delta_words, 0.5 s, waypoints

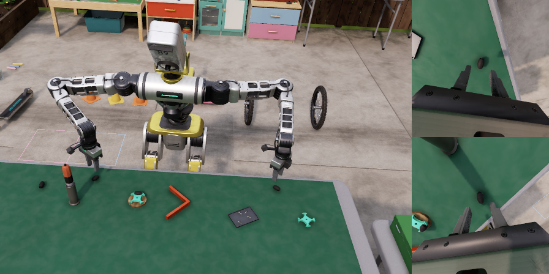R -459 1198 1266, 0 100 0, -77 0 64, 42. L 388 1197 1244, 0 100 0, 63 0 78, 42. Base. Camera 1286, 3 62 78, 100 -5 0

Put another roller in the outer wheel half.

R up 1 L right 9 up 1 tipaway 0
